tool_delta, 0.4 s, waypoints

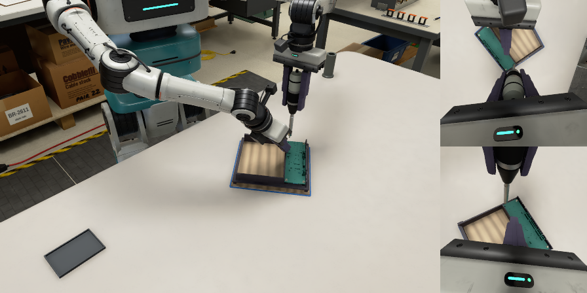R 180 664 860, 49 78 38, 66 -6 -74, 0. L 201 552 920, 0 100 -1, -80 1 60, 37. Base. Camera 718, -1 61 79, 100 1 0

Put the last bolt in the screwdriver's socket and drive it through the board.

R495500506 L500499506500500500484 B500500500
